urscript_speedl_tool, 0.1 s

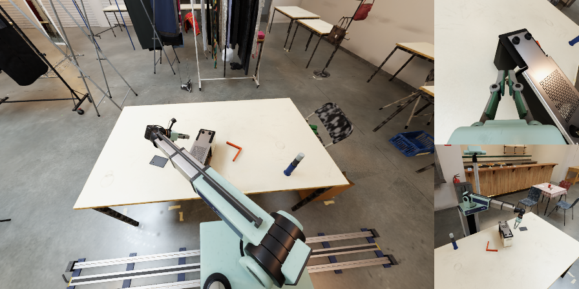R -203 722 646, 70 59 40, 66 -31 -69, 6. Base. Camera 1658, 0 78 63, 100 0 0

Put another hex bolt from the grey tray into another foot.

speedl(in_tool([0.135, 0.040, 0.095, -0.34, 0.63, 0.64]), a=5)
rq_move(254)
set_base([0.000, 0.000, 0.00])
